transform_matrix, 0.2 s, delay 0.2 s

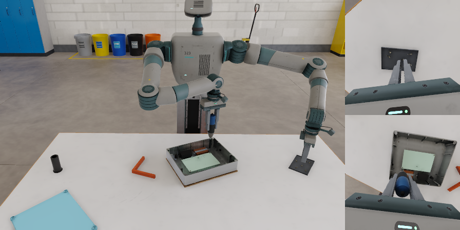R 381 74 193, 0 0 -100, 40 -92 0, 37. L 472 564 50, 0 0 -100, 91 -41 0, 10. Base. Camera 1604 -110 896, -89 -2 -46, -2 100 -1
right matrix: 0.917 0.398 0.003 0.381 0.398 -0.917 -0.003 0.074 0.002 0.004 -1.000 0.193; gripper: 0.037
left matrix: 0.413 0.911 -0.002 0.472 0.911 -0.413 -0.002 0.564 -0.002 -0.001 -1.000 0.050; gripper: 0.010
base: 0.000 0.000 0.000

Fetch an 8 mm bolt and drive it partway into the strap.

right matrix: 0.917 0.398 0.003 0.380 0.398 -0.917 -0.003 0.074 0.002 0.004 -1.000 0.194; gripper: 0.000
left matrix: 0.045 0.998 -0.051 0.471 0.998 -0.043 0.037 0.565 0.035 -0.053 -0.998 0.047
